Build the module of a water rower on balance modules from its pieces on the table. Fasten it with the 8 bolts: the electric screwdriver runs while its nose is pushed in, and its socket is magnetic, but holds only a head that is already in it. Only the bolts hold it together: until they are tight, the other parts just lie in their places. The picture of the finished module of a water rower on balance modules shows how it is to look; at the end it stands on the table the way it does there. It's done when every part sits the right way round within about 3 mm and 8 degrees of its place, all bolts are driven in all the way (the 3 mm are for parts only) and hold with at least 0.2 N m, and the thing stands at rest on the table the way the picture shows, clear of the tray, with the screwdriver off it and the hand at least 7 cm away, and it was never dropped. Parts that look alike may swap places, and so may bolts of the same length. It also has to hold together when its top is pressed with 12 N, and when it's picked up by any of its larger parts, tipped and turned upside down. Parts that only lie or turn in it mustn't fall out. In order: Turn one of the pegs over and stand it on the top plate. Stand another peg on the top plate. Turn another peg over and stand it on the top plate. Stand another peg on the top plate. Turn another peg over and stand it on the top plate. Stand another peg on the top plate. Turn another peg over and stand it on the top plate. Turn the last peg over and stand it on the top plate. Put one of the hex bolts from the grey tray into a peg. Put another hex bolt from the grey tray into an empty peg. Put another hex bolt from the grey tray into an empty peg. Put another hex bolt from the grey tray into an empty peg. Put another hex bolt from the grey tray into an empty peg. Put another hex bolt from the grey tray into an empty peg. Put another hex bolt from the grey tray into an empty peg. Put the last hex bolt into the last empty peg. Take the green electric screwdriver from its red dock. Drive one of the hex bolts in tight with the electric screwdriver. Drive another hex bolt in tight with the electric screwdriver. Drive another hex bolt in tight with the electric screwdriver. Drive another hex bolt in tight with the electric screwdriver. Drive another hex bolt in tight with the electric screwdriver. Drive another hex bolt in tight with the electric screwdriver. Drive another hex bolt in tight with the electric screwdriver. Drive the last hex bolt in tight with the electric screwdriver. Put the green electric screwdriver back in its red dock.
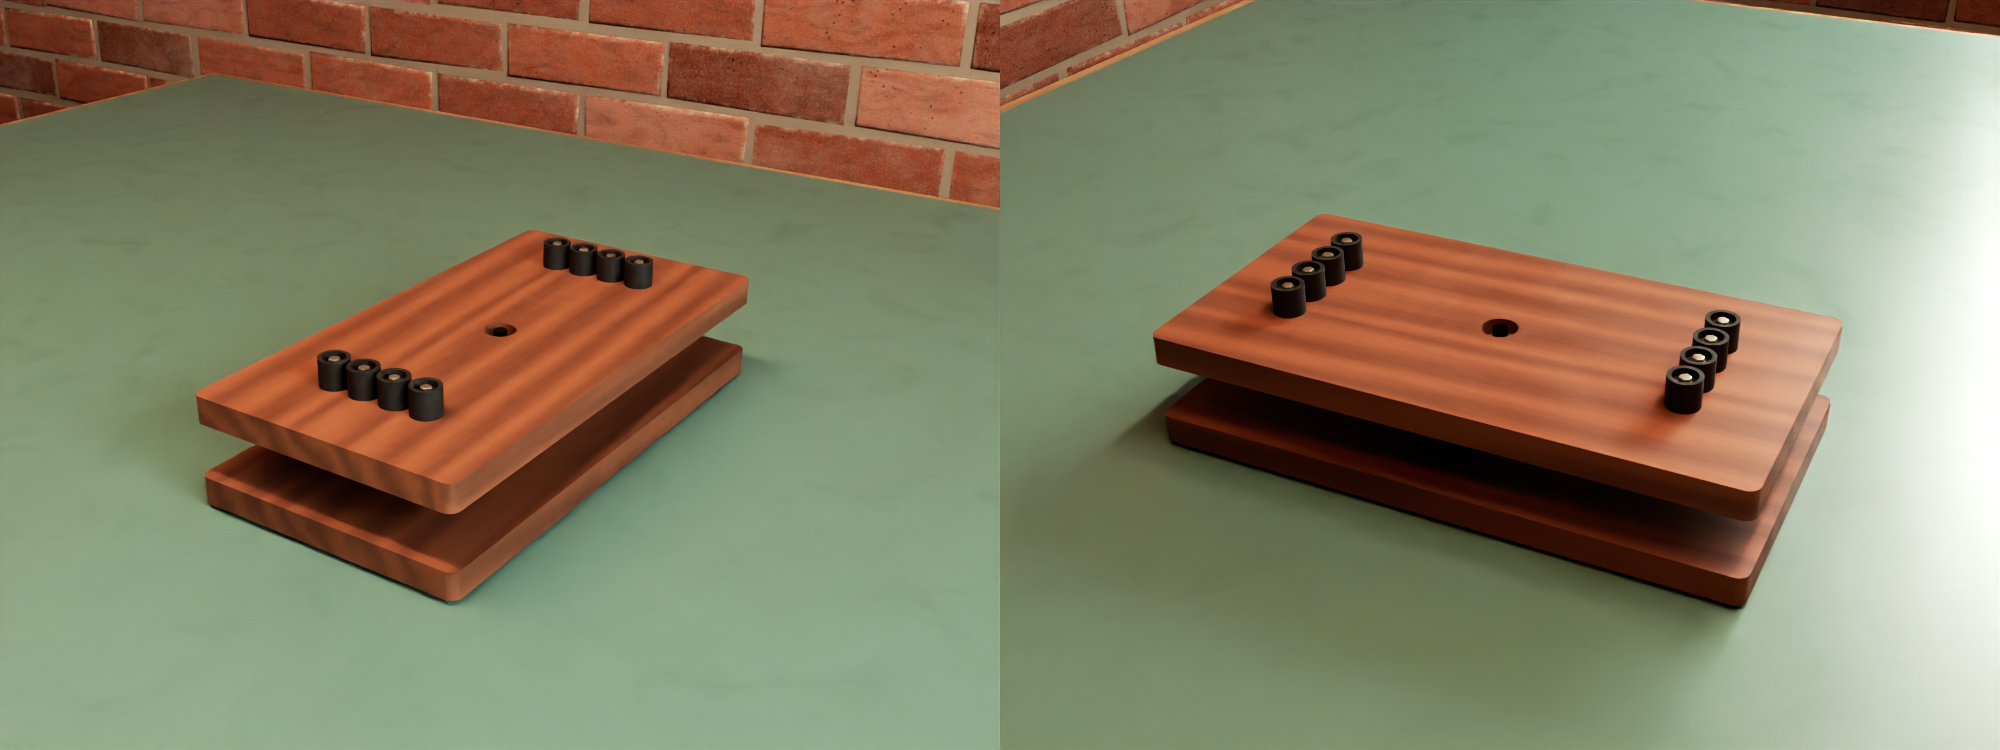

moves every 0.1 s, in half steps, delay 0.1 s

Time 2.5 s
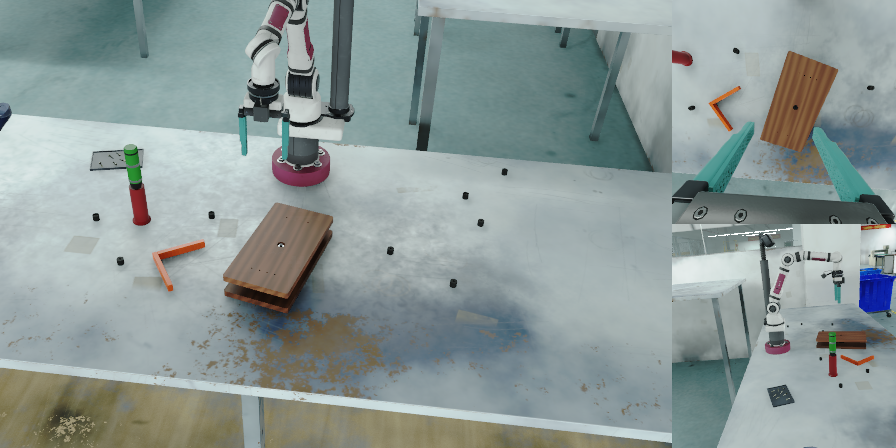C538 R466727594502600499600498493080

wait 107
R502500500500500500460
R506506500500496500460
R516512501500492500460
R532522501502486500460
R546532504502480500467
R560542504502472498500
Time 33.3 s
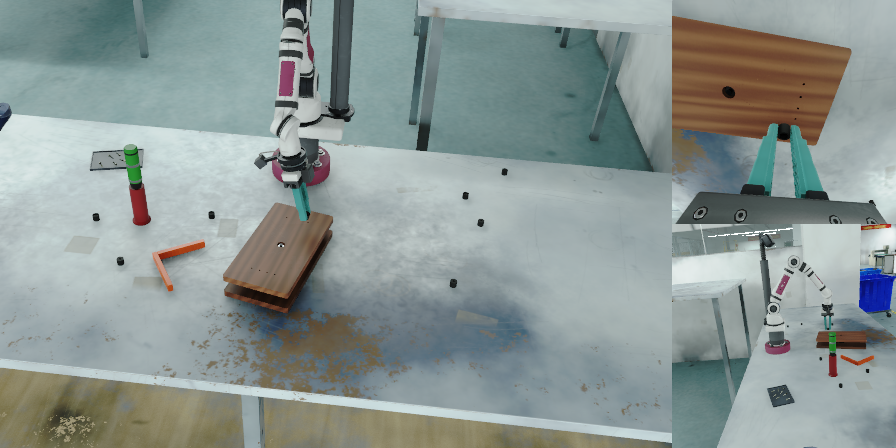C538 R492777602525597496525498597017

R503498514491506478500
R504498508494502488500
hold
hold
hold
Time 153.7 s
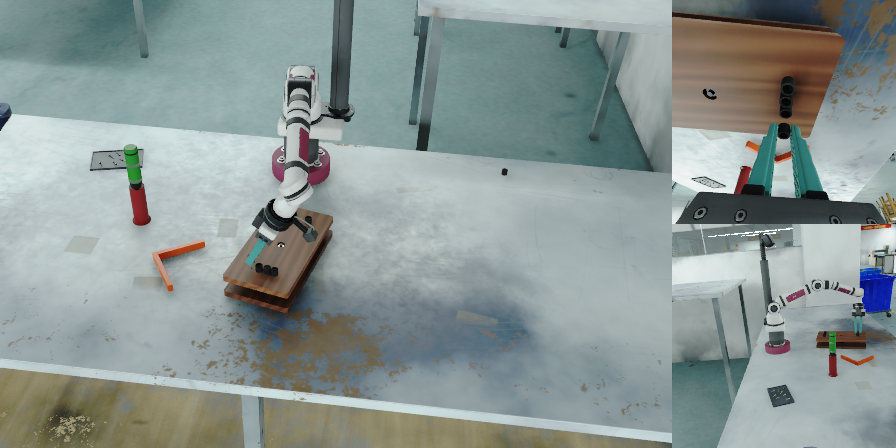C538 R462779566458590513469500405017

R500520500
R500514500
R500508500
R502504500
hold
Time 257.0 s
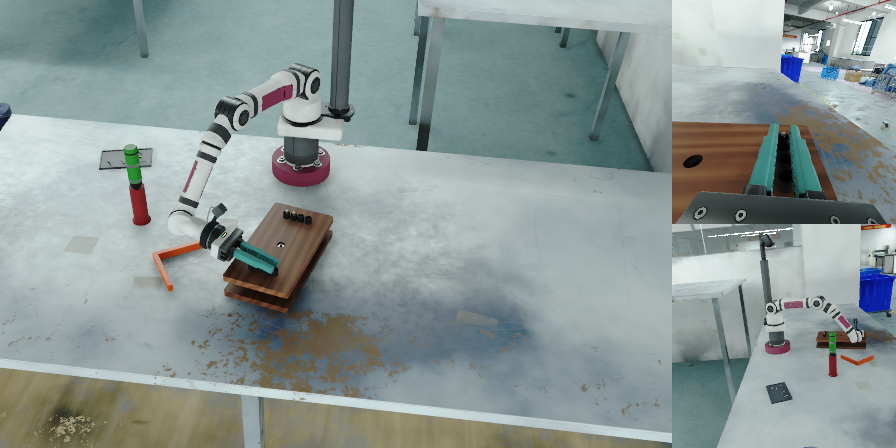C538 R479776559588519457457497410015

hold
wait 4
R500498500
R500494500
R500488500
R498482502
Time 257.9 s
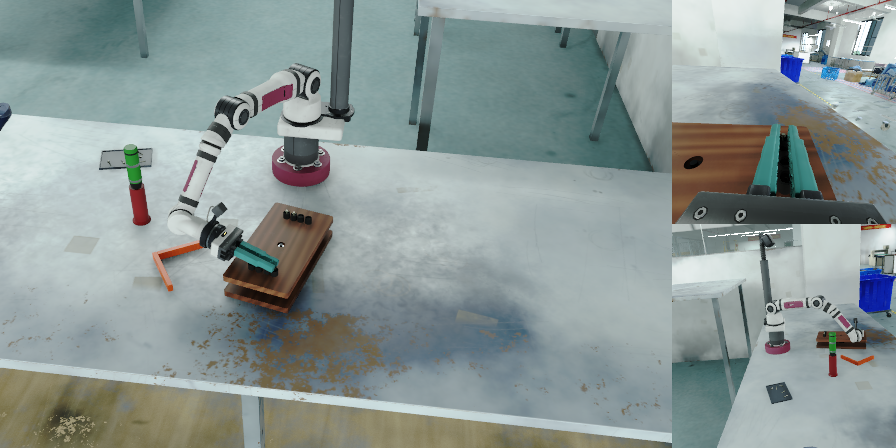C538 R479775559588519457457497410011

R490478506498498504500
R476474513496496508500
R457474526493492516500
R439478538491486526500
R422486547487482536500
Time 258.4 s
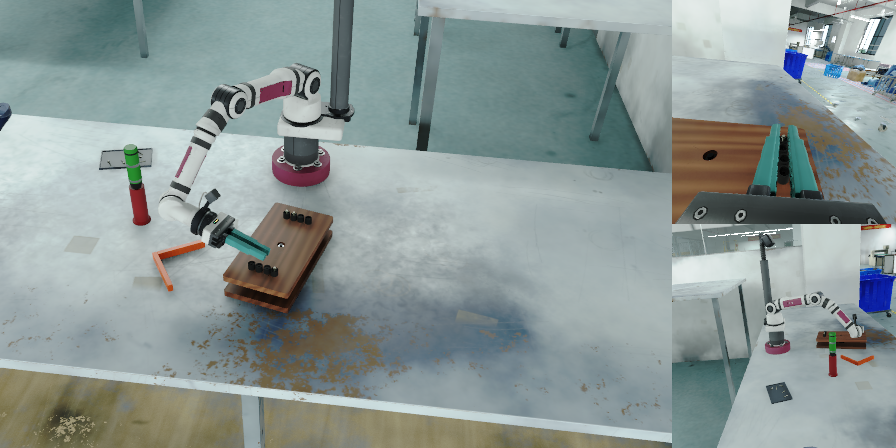C538 R473770563588525460461490409011

R410492555484480541500
R400498556484478543500
R396502556486476544500
R398500556486476546500
R400496556488476546500
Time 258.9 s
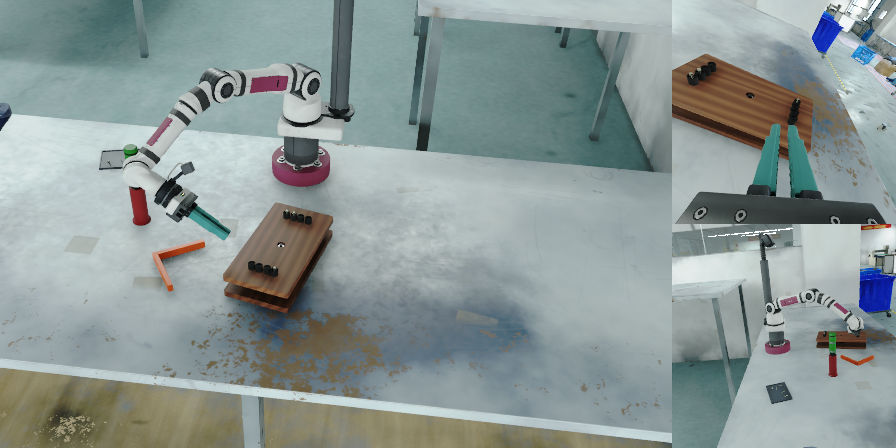C538 R447769578581551470486468406011

R400494556488474546500
R398494554488472544500
R394496554490470544500
R392496552490470544500
R390494548490470544500
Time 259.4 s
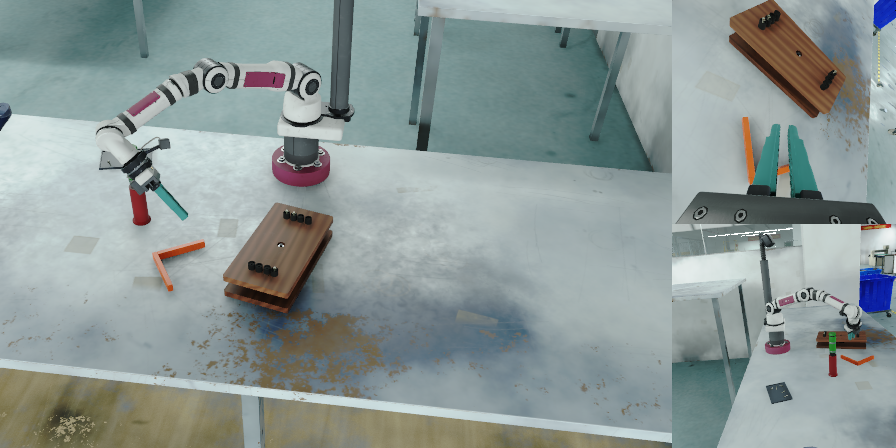C538 R420769592561576480522459411011

R390494544490468542500
R392498546491468540500
R396502550489468536500
R404504557489468532500
R412508563489468530500
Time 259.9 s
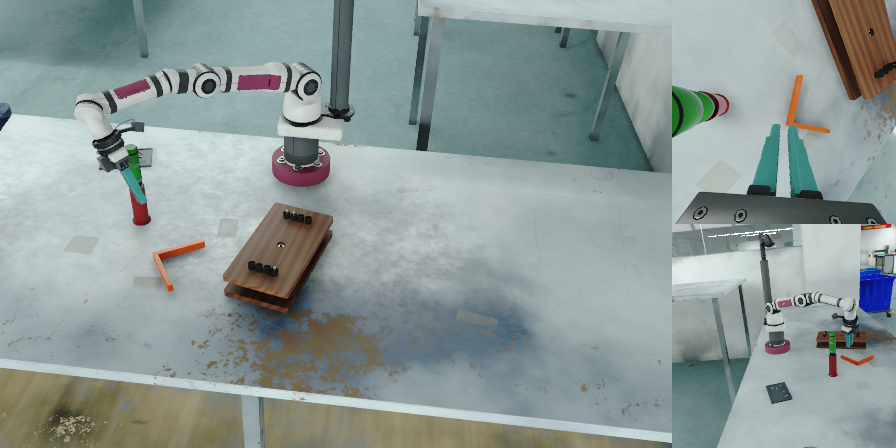C538 R391768605538591485558464427011

R415510569489468526500
R419512573489466522500
R427518581489462520500
R435522590491460518500
R444526598493458516500
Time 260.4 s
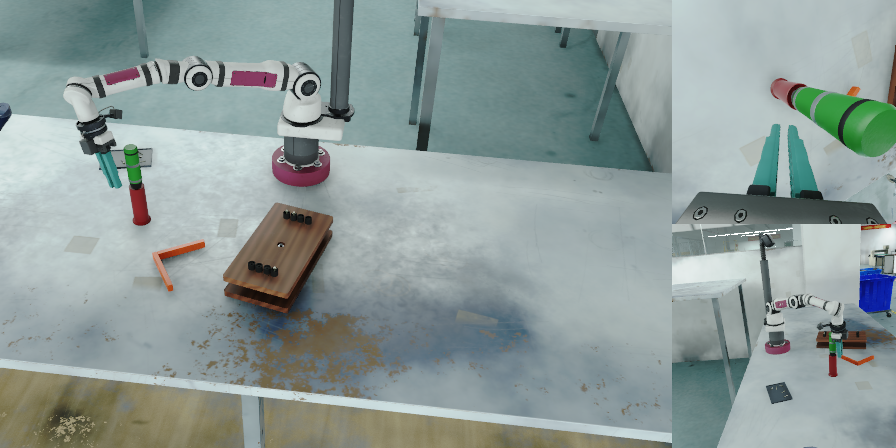C538 R370771624524596485583472452011

R454532602495456514500
R460532603495454514500
R464530603497454514500
R466528603497452514500
R466526601498452512500
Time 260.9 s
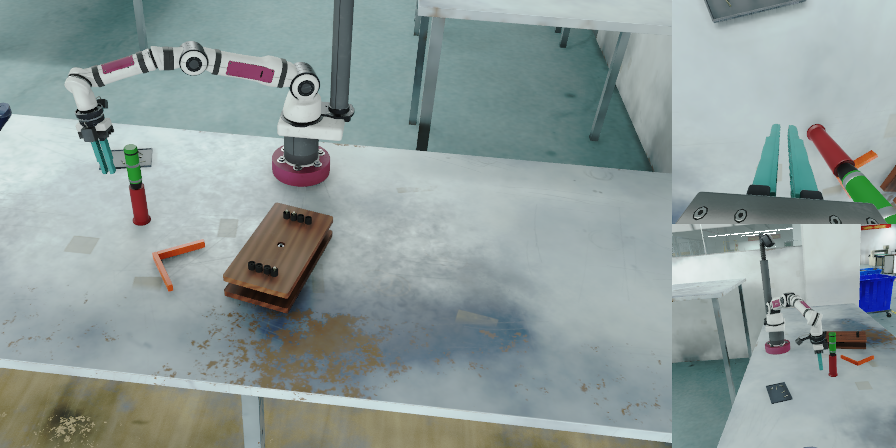C538 R358779650518598489598481491011

R466528597500450512500
R468530597499450514500
R470530599499450514500
R470526601499452514500
R473524593499456514500
